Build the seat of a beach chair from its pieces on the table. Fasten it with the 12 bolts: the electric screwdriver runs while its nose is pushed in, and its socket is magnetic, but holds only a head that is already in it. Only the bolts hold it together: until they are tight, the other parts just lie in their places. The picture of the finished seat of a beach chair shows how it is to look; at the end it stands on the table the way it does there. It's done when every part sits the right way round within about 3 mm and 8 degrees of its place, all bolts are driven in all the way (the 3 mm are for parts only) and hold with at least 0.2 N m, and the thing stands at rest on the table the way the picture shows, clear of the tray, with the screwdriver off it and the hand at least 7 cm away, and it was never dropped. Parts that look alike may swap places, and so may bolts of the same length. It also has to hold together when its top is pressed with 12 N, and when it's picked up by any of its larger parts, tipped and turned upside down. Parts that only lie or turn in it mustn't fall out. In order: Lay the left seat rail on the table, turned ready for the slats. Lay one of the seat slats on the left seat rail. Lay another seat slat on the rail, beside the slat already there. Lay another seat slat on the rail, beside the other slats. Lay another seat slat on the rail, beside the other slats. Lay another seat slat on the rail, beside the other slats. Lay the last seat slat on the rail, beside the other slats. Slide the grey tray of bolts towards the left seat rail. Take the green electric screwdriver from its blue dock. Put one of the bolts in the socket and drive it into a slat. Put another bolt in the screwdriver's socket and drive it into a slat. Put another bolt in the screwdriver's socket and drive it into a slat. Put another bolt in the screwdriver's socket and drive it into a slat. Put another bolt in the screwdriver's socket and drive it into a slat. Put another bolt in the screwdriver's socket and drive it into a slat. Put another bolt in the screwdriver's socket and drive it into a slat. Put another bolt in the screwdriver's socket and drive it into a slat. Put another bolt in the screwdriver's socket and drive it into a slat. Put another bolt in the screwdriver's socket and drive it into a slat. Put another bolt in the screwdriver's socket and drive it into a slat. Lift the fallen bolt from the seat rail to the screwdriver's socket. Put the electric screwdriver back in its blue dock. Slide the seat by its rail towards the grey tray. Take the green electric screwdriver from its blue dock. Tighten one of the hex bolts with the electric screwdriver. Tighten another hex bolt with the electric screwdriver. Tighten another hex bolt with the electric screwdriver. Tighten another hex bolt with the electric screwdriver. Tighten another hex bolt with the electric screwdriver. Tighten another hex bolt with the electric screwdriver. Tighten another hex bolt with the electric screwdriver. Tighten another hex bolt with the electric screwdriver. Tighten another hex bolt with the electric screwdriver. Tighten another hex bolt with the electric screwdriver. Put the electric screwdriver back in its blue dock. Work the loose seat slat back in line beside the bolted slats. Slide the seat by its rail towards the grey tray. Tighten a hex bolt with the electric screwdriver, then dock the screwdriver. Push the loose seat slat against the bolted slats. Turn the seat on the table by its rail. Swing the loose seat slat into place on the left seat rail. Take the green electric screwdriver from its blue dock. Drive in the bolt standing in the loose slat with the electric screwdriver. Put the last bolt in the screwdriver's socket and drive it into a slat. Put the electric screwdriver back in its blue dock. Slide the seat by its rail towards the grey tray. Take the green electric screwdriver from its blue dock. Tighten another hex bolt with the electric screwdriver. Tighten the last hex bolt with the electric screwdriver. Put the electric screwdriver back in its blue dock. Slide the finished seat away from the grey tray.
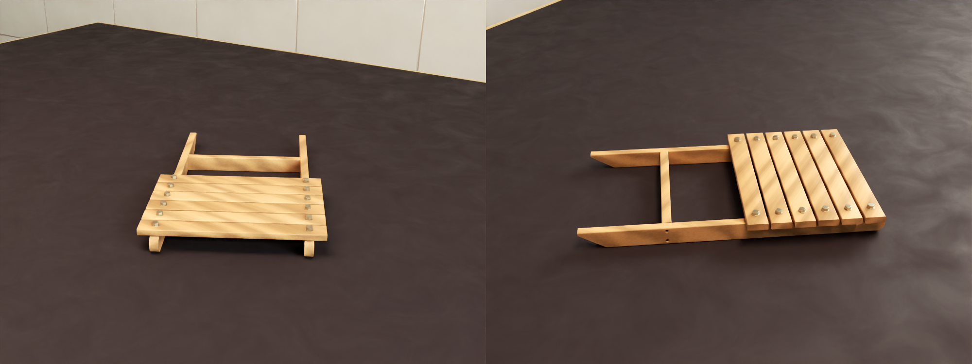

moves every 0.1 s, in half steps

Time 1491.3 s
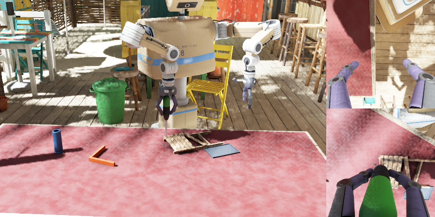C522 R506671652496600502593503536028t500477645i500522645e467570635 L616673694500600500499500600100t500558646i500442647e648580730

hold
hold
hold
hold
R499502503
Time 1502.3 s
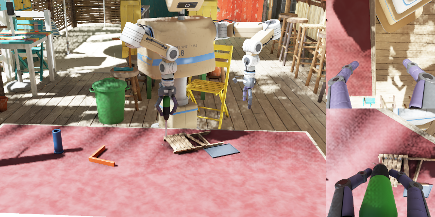C522 R506671652498600498593502536035t500474645i500526646e467571635 L616673694500600500499500600100t500558646i500442647e648580730

hold
hold
hold
hold
hold
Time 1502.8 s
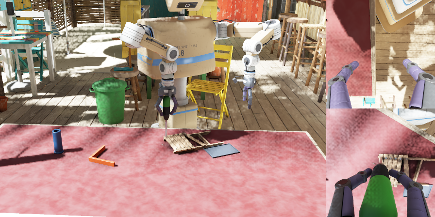C522 R506671652498600498593502536035t500474645i500526646e467571635 L616673694500600500499500600100t500558646i500442647e648580730

hold
hold
hold
hold
hold
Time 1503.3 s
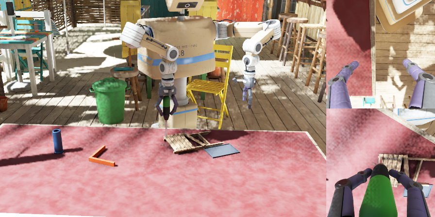C522 R506671652498600498593502536035t500474645i500526646e467571635 L616673694500600500499500600100t500558646i500442647e648580730

hold
hold
hold
hold
hold
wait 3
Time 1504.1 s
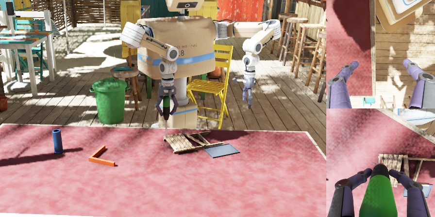C522 R506671652498600498593502536035t500474645i500526646e467571635 L616673694500600500499500600100t500558646i500442647e648580730

hold
hold
hold
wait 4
R496500505
R495500507
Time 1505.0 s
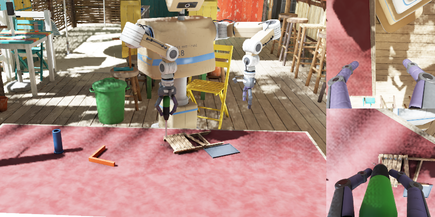C522 R506671652498600498593502536035t500474645i500526646e467571635 L616673694500600500499500600100t500558646i500442647e648580730

hold
R499500505
hold
hold
hold
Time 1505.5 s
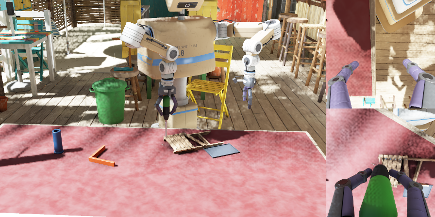C522 R506671652498600498593502536035t500474645i500526646e468571635 L616673694500600500499500600100t500558646i500442647e648580730

hold
hold
hold
hold
hold
hold
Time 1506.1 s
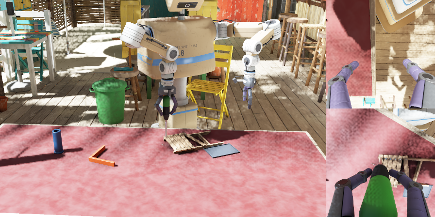C522 R506671652498600498593502536035t500474645i500526646e468571635 L616673694500600500499500600100t500558646i500442647e648580730

hold
hold
hold
hold
hold
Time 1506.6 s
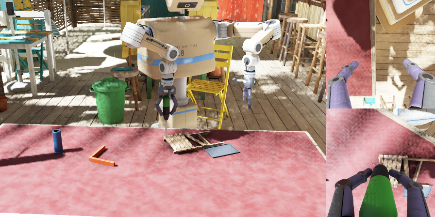C522 R506671652498600498593502536035t500474645i500526646e468571635 L616673694500600500499500600100t500558646i500442647e648580730

hold
hold
hold
hold
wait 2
Rt500500499
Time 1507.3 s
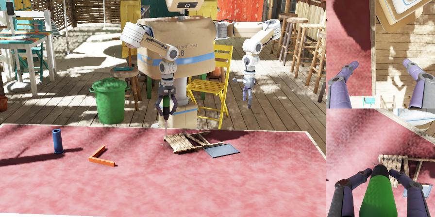C522 R506671652498600498593502536035t500474645i500526646e468571635 L616673694500600500499500600100t500558646i500442647e648580730

hold
hold
Rt500500501
Rt500500501
hold
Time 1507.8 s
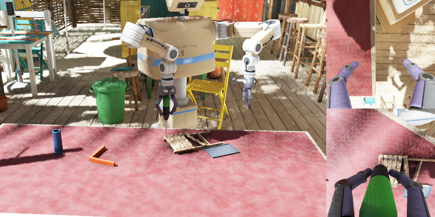C522 R506671652498600498593502536036t500473645i500526646e468571635 L616673694500600500499500600100t500558646i500442647e648580730

hold
hold
hold
hold
hold
hold
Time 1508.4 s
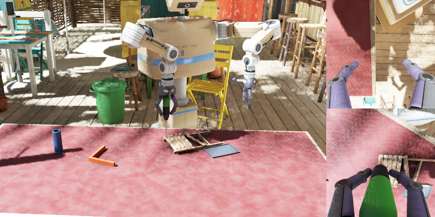C522 R506671652498600498593502536036t500473645i500526646e468571635 L616673694500600500499500600100t500558646i500442647e648580730

hold
hold
hold
hold
hold
hold
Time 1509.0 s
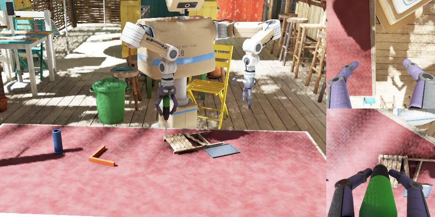C522 R506671652498600498593502536036t500473645i500526646e468571635 L616673694500600500499500600100t500558646i500442647e648580730

hold
hold
hold
hold
hold
hold
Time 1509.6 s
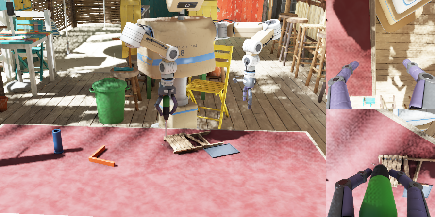C522 R506671652498600498593502536036t500473645i500526646e468571635 L616673694500600500499500600100t500558646i500442647e648580730

hold
hold
hold
hold
hold
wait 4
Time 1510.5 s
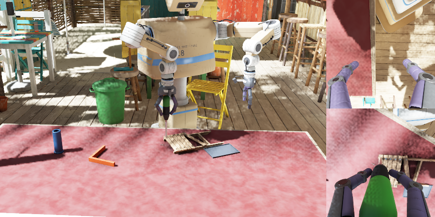C522 R506671652498600498593502536036t500473645i500526646e468571635 L616673694500600500499500600100t500558646i500442647e648580730

hold
Rt500500501
Rt500504501i500496501
hold
Rt500502500i500496500
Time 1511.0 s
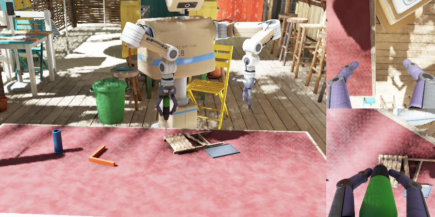C522 R506671652498600498593502536033t500475647i500524647e468571635 L616673694500600500499500600100t500558646i500442647e648580730

Rt500503499i500498499
Rt500514495i500482493
Rt500524490i500468485
Rt500529487i500461479
hold
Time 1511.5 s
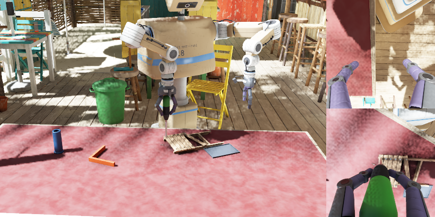C522 R506671652498600498593503536029t500477646i500522646e468571635 L616673694500600500499500600100t500558646i500442647e648580730

Ri500462480
hold
hold
hold
hold
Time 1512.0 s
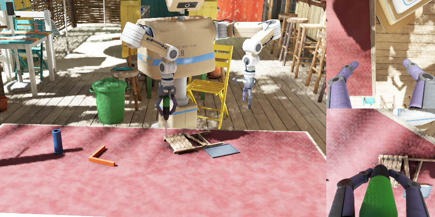C522 R506671652498600498593503536028t500477646i500522646e468571635 L616673694500600500499500600100t500558646i500442647e648580730

hold
hold
hold
hold
hold
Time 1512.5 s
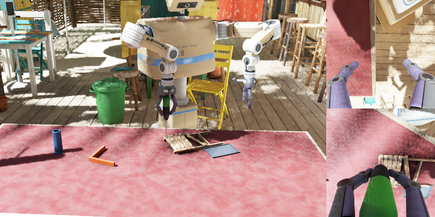C522 R506671652498600498593503536028t500477646i500522646e468571635 L616673694500600500499500600100t500558646i500442647e648580730

hold
hold
hold
hold
hold
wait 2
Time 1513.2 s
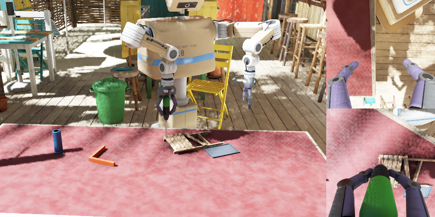C522 R506671652498600498593503536028t500477646i500522646e468571635 L616673694500600500499500600100t500558646i500442647e648580730

hold
hold
hold
hold
hold
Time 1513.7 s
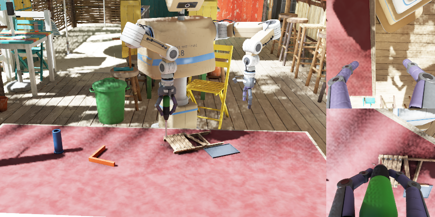C522 R506671652498600498593503536028t500477646i500522646e468571635 L616673694500600500499500600100t500558646i500442647e648580730

hold
hold
hold
hold
hold
hold
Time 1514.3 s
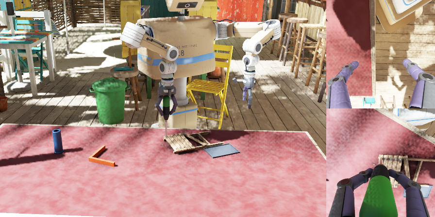C522 R506671652498600498593503536028t500477646i500522646e468571635 L616673694500600500499500600100t500558646i500442647e648580730

hold
hold
hold
hold
hold
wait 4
